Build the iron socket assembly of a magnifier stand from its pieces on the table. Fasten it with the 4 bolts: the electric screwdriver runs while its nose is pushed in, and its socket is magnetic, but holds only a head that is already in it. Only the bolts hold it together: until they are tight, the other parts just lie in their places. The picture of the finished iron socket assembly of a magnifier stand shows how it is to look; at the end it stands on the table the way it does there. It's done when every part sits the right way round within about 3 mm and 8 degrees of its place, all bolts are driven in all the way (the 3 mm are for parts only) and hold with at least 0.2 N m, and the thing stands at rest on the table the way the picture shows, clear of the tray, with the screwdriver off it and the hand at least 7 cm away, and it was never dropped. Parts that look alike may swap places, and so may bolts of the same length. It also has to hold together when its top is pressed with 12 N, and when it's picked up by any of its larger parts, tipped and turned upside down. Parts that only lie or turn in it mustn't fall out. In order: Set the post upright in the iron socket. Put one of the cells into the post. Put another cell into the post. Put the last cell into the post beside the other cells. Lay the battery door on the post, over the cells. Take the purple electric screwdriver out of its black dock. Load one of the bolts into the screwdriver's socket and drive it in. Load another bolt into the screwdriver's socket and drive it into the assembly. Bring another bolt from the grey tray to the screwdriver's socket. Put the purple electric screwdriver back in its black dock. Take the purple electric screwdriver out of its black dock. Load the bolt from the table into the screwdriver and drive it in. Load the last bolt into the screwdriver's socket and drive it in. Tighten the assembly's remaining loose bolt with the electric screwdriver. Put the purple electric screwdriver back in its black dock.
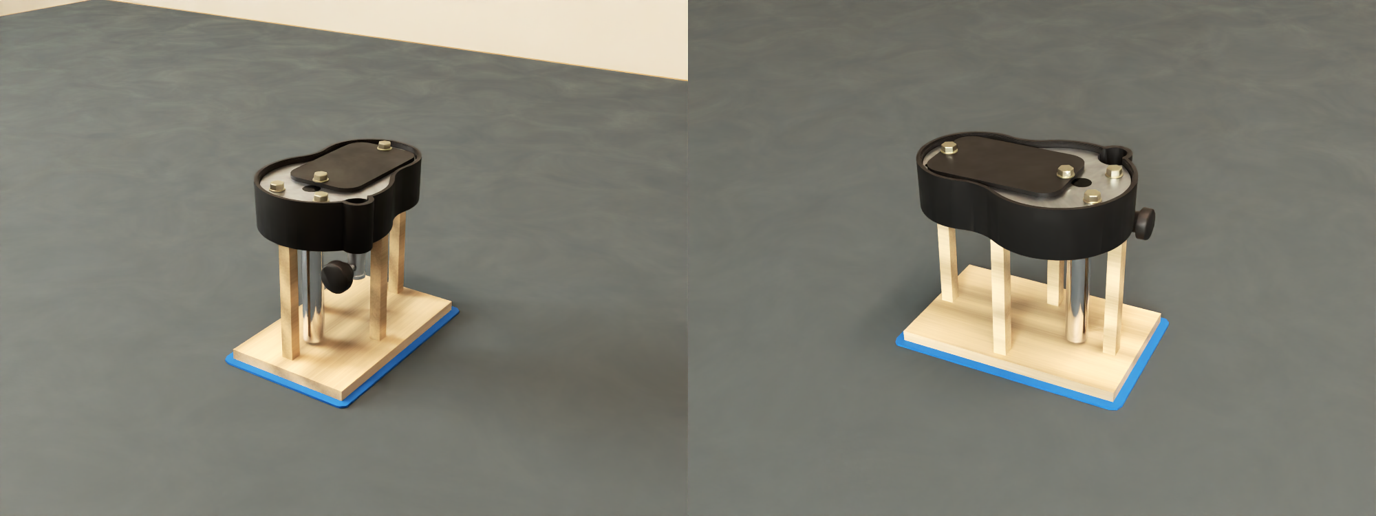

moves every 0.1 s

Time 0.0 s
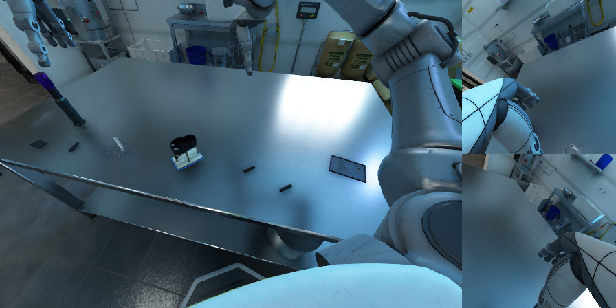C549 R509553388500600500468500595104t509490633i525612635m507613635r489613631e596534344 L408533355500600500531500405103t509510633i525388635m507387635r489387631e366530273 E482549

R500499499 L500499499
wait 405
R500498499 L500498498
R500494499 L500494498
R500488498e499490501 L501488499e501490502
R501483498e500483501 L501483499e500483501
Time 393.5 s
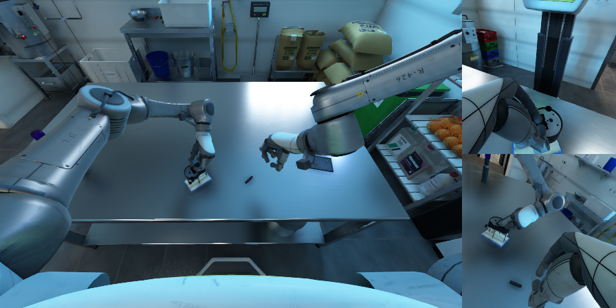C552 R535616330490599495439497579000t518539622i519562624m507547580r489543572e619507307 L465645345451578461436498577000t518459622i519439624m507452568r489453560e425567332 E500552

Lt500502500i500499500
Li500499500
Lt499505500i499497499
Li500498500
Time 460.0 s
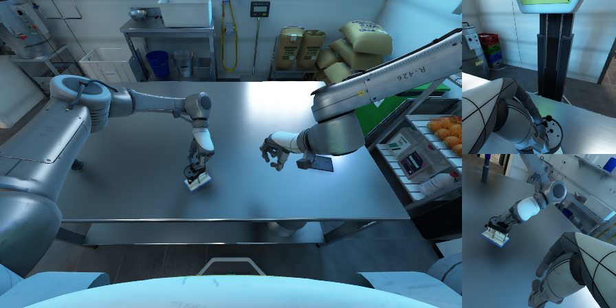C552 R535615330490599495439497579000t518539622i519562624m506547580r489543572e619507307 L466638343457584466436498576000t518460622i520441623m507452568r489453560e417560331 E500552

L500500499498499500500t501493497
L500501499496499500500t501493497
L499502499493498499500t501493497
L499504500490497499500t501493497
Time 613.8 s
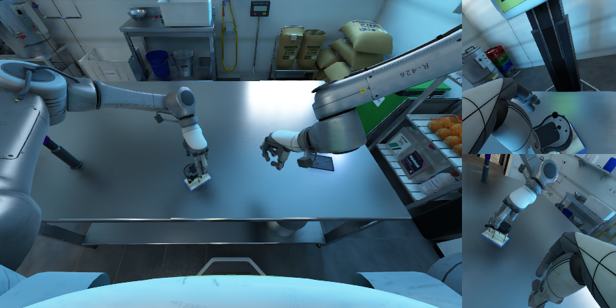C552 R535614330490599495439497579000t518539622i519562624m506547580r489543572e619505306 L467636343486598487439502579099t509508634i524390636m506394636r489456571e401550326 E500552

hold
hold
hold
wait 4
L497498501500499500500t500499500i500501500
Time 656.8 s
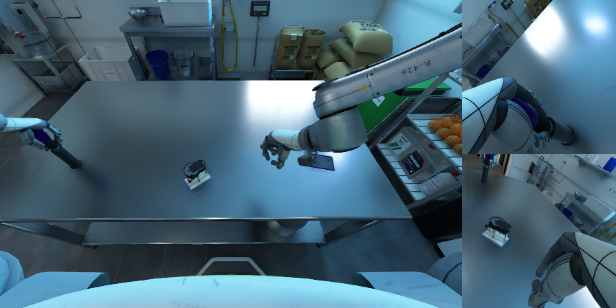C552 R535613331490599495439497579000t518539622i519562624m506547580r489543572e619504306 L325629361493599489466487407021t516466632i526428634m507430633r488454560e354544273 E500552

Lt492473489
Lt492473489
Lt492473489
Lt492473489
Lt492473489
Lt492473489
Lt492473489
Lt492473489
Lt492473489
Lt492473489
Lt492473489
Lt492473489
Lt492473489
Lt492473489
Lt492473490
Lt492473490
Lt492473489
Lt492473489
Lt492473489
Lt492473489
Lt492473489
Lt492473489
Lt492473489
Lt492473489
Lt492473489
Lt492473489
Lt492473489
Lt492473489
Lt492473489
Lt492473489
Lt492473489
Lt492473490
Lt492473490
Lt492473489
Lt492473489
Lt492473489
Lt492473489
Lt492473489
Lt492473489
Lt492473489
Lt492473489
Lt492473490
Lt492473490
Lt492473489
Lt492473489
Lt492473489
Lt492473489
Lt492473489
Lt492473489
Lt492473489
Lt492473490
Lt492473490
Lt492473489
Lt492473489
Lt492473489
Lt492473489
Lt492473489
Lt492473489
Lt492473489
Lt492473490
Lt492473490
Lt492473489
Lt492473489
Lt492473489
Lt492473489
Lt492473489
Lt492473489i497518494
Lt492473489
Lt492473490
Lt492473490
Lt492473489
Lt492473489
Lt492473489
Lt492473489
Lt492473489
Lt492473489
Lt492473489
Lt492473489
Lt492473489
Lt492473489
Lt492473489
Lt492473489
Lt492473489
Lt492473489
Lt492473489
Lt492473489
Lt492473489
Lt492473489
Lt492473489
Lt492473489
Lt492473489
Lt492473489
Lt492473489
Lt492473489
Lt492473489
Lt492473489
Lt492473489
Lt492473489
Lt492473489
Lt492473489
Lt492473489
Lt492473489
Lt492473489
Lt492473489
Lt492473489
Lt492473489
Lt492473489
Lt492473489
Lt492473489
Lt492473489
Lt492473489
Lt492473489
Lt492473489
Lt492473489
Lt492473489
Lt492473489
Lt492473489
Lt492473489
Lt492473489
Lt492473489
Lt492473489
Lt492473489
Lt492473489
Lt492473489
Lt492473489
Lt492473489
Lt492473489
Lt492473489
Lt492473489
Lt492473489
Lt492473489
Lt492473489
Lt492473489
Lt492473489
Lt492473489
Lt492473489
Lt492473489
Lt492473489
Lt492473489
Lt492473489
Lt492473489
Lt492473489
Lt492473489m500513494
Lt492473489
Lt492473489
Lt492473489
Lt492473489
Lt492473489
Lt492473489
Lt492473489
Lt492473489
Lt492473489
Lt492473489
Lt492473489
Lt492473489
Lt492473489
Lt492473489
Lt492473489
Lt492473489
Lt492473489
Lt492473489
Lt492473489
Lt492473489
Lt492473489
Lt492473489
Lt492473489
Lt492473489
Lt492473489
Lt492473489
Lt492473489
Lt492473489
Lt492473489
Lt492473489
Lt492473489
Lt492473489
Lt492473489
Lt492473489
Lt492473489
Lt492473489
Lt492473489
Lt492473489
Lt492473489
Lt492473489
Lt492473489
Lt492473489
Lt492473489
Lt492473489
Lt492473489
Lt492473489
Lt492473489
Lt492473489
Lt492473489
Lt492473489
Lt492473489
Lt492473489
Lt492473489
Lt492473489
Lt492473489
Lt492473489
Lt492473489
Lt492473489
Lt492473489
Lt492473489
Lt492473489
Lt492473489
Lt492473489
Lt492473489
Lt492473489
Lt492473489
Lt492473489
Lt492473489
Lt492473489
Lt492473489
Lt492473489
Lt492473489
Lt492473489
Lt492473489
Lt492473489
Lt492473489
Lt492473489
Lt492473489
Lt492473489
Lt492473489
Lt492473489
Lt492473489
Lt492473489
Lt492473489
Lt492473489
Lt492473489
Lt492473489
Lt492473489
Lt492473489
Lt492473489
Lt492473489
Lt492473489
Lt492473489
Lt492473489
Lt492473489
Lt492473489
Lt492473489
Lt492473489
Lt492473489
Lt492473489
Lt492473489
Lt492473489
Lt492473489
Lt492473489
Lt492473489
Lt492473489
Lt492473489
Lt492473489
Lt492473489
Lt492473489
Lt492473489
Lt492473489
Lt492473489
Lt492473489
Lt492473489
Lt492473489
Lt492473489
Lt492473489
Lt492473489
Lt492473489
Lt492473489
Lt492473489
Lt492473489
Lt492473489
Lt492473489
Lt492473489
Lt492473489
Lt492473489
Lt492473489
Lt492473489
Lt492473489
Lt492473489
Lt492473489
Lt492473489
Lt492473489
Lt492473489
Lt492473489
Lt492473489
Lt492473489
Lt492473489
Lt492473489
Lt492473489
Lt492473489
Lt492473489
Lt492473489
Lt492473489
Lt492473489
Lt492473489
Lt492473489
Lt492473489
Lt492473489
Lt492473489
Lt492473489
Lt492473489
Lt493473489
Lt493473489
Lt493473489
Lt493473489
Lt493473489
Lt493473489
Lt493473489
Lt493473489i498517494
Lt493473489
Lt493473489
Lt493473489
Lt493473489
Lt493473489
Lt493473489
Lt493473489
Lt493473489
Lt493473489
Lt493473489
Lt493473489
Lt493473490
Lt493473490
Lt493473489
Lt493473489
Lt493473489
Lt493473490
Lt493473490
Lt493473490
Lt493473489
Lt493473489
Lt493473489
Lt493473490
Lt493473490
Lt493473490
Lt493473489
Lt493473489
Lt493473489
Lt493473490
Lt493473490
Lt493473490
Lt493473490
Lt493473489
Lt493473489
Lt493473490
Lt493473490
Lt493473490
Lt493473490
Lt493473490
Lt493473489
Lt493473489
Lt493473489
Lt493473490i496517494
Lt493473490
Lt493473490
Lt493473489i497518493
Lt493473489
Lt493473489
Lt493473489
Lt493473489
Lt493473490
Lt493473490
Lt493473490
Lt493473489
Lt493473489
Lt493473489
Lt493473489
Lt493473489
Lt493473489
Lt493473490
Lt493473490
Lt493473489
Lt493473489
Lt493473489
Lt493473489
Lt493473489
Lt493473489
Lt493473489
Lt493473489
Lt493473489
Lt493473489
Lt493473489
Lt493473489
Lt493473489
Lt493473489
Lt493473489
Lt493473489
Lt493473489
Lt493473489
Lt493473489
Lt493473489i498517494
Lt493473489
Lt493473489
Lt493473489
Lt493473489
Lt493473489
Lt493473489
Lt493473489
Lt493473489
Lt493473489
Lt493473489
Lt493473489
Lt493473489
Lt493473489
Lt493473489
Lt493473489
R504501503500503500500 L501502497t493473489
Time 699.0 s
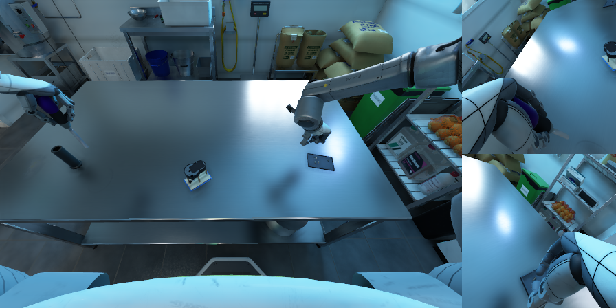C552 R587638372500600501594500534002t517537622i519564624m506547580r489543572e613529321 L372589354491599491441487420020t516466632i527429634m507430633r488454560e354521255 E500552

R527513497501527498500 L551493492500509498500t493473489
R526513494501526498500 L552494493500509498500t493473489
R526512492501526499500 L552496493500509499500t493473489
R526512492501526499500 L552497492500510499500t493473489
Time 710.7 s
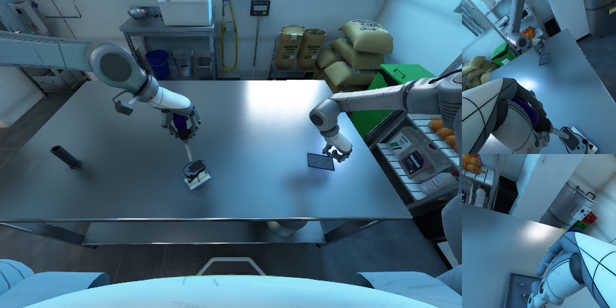C552 R613651364506600504583497444003t517537622i519565624m506547580r489543572e618546318 L467594342490600498406490466020t516466632i526428634m507430633r488454560e374517298 E500552

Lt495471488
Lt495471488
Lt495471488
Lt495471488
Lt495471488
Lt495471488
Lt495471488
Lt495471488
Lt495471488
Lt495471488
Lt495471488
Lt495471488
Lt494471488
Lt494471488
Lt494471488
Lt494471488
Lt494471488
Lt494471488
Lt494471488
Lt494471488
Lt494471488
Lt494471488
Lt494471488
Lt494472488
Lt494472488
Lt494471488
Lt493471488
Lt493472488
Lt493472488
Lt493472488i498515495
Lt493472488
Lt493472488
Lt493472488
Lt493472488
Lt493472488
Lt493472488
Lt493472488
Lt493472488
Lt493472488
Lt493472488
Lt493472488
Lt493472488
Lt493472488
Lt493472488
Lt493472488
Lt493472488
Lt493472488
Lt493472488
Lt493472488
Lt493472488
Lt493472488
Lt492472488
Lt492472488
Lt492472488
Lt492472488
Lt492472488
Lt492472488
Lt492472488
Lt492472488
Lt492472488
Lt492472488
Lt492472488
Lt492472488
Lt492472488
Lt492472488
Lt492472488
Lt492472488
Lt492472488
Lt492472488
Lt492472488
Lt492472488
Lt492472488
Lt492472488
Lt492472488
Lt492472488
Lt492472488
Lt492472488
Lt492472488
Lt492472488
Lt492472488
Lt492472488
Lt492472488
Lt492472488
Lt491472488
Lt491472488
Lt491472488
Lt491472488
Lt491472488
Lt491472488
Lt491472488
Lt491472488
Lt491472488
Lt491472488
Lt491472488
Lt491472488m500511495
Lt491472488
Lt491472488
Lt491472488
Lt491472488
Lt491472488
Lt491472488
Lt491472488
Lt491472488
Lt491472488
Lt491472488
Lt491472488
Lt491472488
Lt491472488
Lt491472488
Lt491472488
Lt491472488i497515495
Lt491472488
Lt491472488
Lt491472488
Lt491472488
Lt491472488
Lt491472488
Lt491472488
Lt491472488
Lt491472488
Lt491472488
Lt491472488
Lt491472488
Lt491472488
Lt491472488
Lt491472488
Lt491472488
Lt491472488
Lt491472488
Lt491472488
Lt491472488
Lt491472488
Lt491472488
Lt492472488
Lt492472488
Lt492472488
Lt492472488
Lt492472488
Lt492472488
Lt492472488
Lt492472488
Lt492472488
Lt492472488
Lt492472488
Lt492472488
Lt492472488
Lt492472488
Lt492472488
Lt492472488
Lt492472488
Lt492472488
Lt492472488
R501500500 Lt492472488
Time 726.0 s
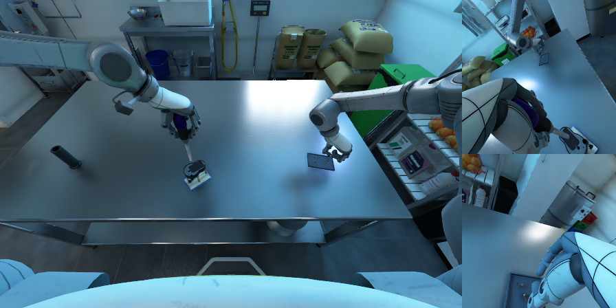C552 R613651364506600504583497444003t517537622i519565624m506547580r489543572e618546318 L467594342490600498406490466020t516466632i527429634m507430633r488454560e374517298 E500552

R502505502500501500500 Lt492472488
R503510503 Lt492472488
R504514505500501500500 Lt492472488
R505515506 Lt492472488
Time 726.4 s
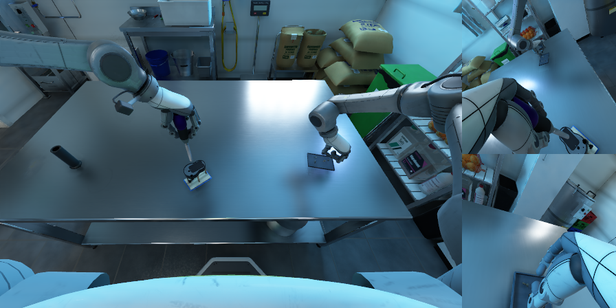C552 R615655365505600503582497443003t517537622i519565624m506547580r489543572e617550319 L467594342490600499406491466020t516466632i527429634m507430633r488454560e374517298 E500552

R504514505500501500500 Lt492472488
R503512502 Lt492472488
R502508501 Lt492472488
R501506500 Lt492472488
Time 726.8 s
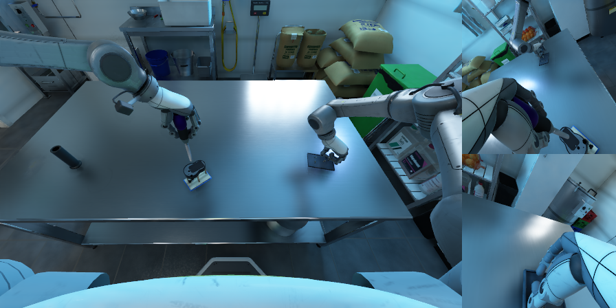C552 R616660367505600502581497442003t517537622i519565624m506547580r489543572e615555320 L467594342490600498406490466020t516466632i527429634m507430633r488454560e374517298 E500552

R500505499 Lt492472488
R500504499 Lt492472488
Ri499502501 Lt492472488
Ri499503502 Lt492472488
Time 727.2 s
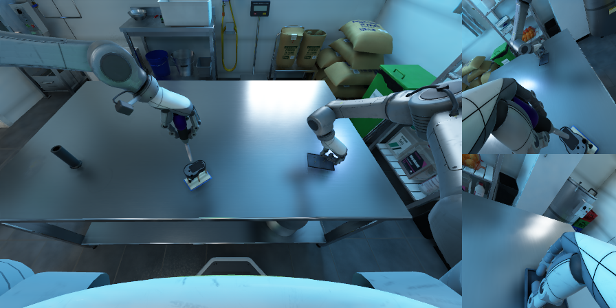C552 R616662368506600503581497442002t517537622i519563622m506547580r489543572e614556321 L467594342491600499406491466020t516466632i527429634m507430633r488454560e374517299 E500552

Lt492472488
Lt492472488i497516494
Rt500501500 Lt492472488
Ri499502502 Lt492472488
Rt500504499i500499500m500500499r500500499 Lt492472488
Rt501506498i501496499m500500496r500500497 Lt492472488
Rt501507498i501495499 Lt492472488
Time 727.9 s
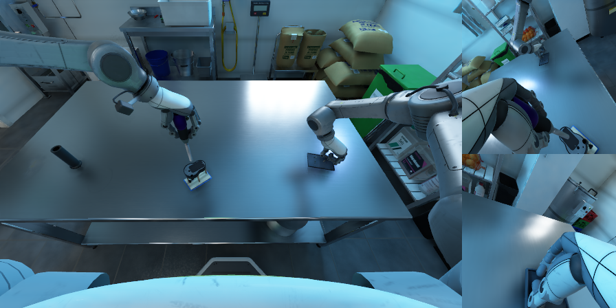C552 R616662368506600503581497442000t518540622i519562621m507548579r489543571e614556321 L467594342491600499406491466020t516466632i527429634m507430633r488454560e374517299 E500552

Rt500505498m500500497r500500497 Lt492472488
Rt499496502i499503503m500500503r500500502 Lt492472488
Rt499497502i499502503 Lt492472488
Rt499498501i499502502 Lt492472488
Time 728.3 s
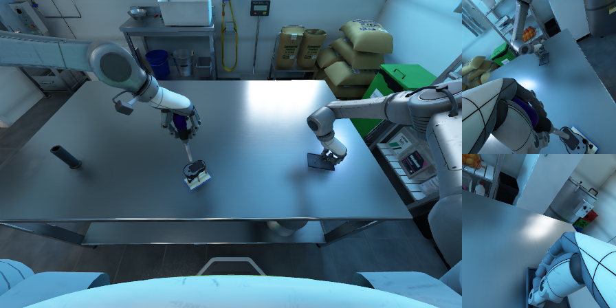C552 R616662368506600503582497442000t518543621i520559622m507547578r489543570e614556321 L467594342490600498406491466020t516466632i527429634m507430633r488454560e374517298 E500552

Rt500503499i500498499m500500499r500500499 Lt492472488
Rt501507498i501496498m500500496r500500497 Lt492472488
Rt501506498 Lt492472488
Rt500504499m500500497r500500497 Lt492472488
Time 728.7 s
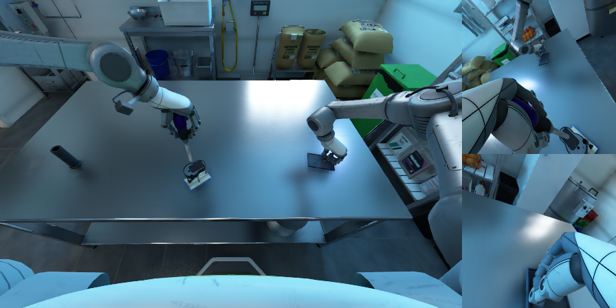C552 R616662368505600503582497442000t519545621i520558621m507547576r489543569e614556321 L467594342490600498406491466020t516466632i527429634m507430633r488454560e374517298 E500552

Rt500504499i500497499m500500497r500500497 Lt492472488
Rt500504499m500500497r500500497 Lt492472488
Rt500504499i500496499m500500497r500500497 Lt492472488
Rt500504499m500500497r500501497 Lt492472488
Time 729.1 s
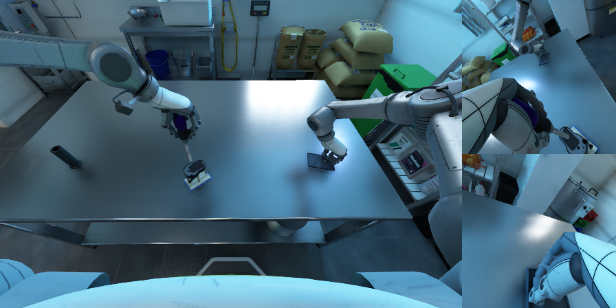C552 R616662368505600503582497442000t519545621i520557622m507547573r489543565e614556321 L467594342490600498406491466020t516466632i527429634m507430633r488454560e374517298 E500552

Rt500505499m500500497r500501497 Lt492472488
Rt500505498m500500497r500501497 Lt492472488
Rt500505498i501496498m500501497r500501498 Lt492472488
Rt500505498i501495498 Lt492472488
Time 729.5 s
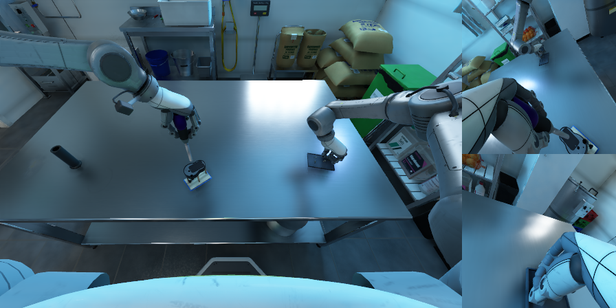C552 R616662368505600503582497442000t519545621i520557622m507548569r489545561e614556321 L467594342490600498406491466020t516466632i527429634m507430633r488454560e374517298 E500552

Rt500505498r500502499 Lt492472488
Rt500505498 Lt492472488
Rt500505498 Lt492472488
Rt500506498 Lt492472488
R500499499t500506498 L504497500499500500500t492472488
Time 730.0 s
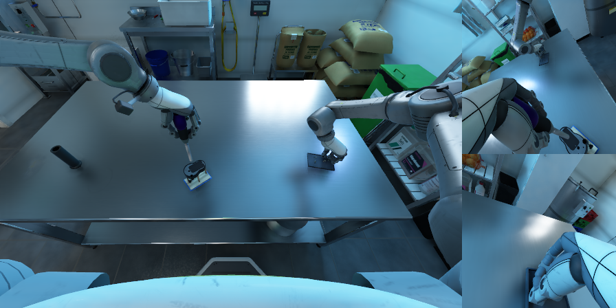C552 R616662368505600503582497442000t519545621i520557622m507548568r489547560e614556321 L467594342490600498406490466020t516466632i527429634m507430633r488454560e374517298 E500552

R500496498t500506498 L513494501496500499500t492472488
R497492497500501501500t500505498 L525491503493500497500t492472488
R489488495498503504500t500505498 L537488504491500495500t492472488
R480487492496506507500t500505498 L544486504490500494500t492472488
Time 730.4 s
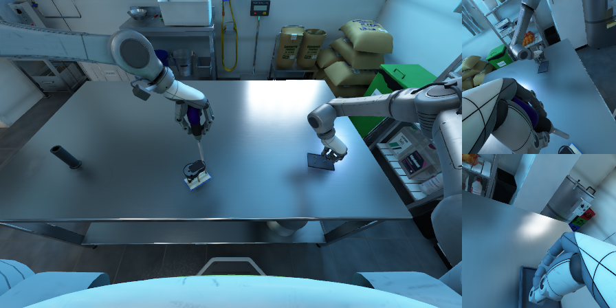C552 R613659366502600501580499440000t519545622i520557622m507548568r489547560e615554320 L479590343496599487406491467020t516466632i527429634m507430633r488454560e380518306 E500552

R471487489495508510500t500505498 L545485505489500494500t492472488
R465488487494510512500t500505498 L546486506489499494500t492472488
R464489485493511513500t500505498 L546489506489499494500t492472488
R464489484492511514500t500505498 L542491504490500494500t492472488
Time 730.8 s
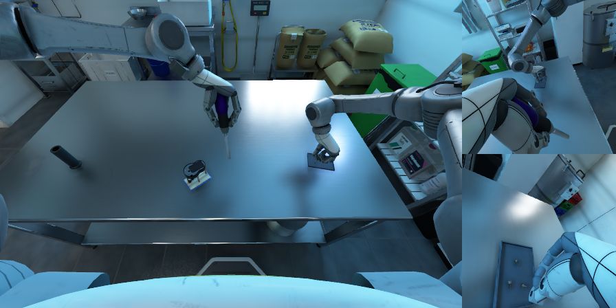C552 R597654360484599493569506428000t519545622i520557622m507548568r489547560e617554319 L500585346504595470405493468020t516466632i527429634m507430633r488454560e394521318 E500552

R464489484491511514500t500505498 L531493503493500495500t492472488
R463488484491510513500t500505498e497507502 L519494501496500497500t492472488
R462488484491510513500t500505498 L507496500498500498500t492472488
R462489484490510513500t500505498 Lt492472488
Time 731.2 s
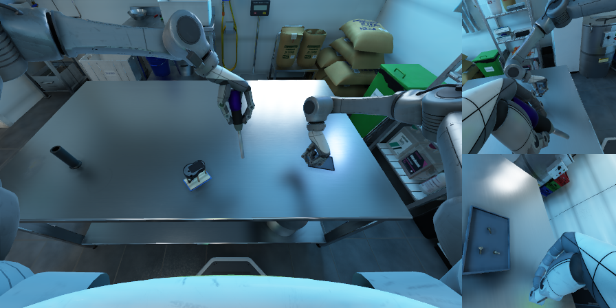C552 R581649353465592485556508418000t519545622i520557622m507548568r489547560e617555318 L507583346507593463405495469020t516466632i527429634m507430633r488454560e401524323 E500552

R462490483489510513500t500505498 Lt492472488
R462489483488510512500t500505498 Lt492472488
R462489483488509512500t500505498 Lt492472488
R461489484488509512500t500505498 Lt492472488
